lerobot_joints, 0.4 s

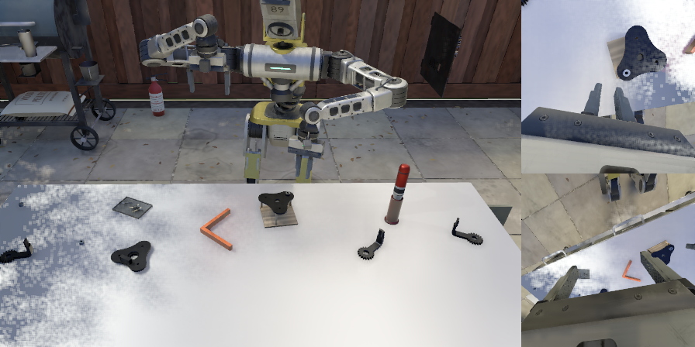R joints 110 52 -71 112 -63 116 -111, 345 -212 1123, 1 0 -100, 0 100 0, 110. L joints 93 38 -98 107 -100 77 58, 463 124 896, 21 -4 -98, -20 -98 0, 24. Torso joints 370. Base. Camera 1587 153 1685, -81 -12 -58, -16 99 1
{"right_j1.pos": 109.6, "right_j2.pos": 51.8, "right_j3.pos": -70.8, "right_j4.pos": 112.4, "right_j5.pos": -63.3, "right_j6.pos": 115.7, "right_j7.pos": -111.1, "right_grip.pos": 100, "left_j1.pos": 93.1, "left_j2.pos": 38.2, "left_j3.pos": -98.3, "left_j4.pos": 106.8, "left_j5.pos": -100.1, "left_j6.pos": 76.5, "left_j7.pos": 58.5, "left_grip.pos": 21, "t1.pos": 370.4, "forward.pos": 0.0, "left.pos": 0.0, "turn_left.pos": 0.0}

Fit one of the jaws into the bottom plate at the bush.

{"right_j1.pos": 109.5, "right_j2.pos": 51.8, "right_j3.pos": -70.9, "right_j4.pos": 112.6, "right_j5.pos": -63.4, "right_j6.pos": 115.6, "right_j7.pos": -111.1, "right_grip.pos": 100, "left_j1.pos": 98.0, "left_j2.pos": 54.9, "left_j3.pos": -97.5, "left_j4.pos": 117.7, "left_j5.pos": -91.9, "left_j6.pos": 82.6, "left_j7.pos": 51.0, "left_grip.pos": 21, "t1.pos": 371.3, "forward.pos": -0.2, "left.pos": 0.1, "turn_left.pos": 0.0}
